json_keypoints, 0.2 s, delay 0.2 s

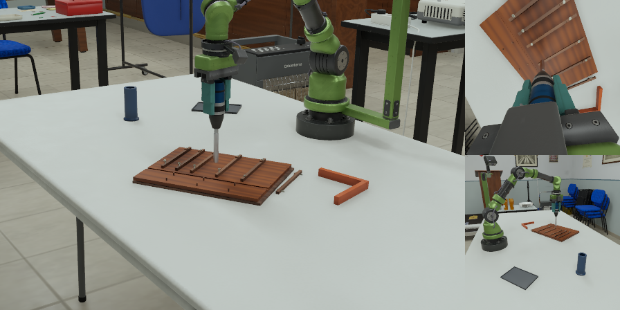R 485 145 180, 0 0 -100, -98 -20 0, 37. Camera 1341 1396 598, -55 -76 -33, -81 58 2
{"arm": {"points": [485.1, 144.8, 299.7, 513.1, 150.4, 179.7, 457.0, 138.8, 179.8]}}

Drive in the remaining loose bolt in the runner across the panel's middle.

{"arm": {"points": [483.7, 154.1, 292.3, 493.4, 156.0, 172.3, 473.9, 151.9, 172.3]}}
